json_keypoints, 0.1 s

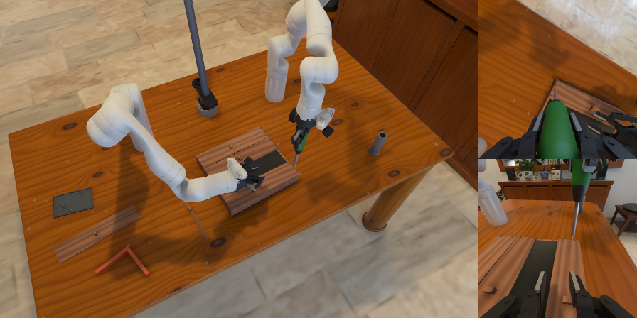R 486 -9 880, -17 84 -52, 98 18 -2, 34. L 503 150 1012, 1 -2 -100, 50 -87 2, 38. Camera 1078 -391 1966, -51 27 -82, 45 89 1
{"right": {"points": [506.3, -109.4, 941.9, 459.7, -13.6, 880.4, 512.9, -3.7, 879.2]}, "left": {"points": [502.1, 152.7, 1132.2, 517.3, 125.1, 1012.9, 488.4, 175.1, 1011.6]}}

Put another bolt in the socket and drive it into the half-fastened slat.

{"right": {"points": [509.9, -112.1, 938.9, 473.4, -15.9, 871.0, 529.2, -11.2, 870.8]}, "left": {"points": [502.3, 154.1, 1127.7, 508.6, 143.1, 1007.9, 498.6, 160.4, 1007.5]}}
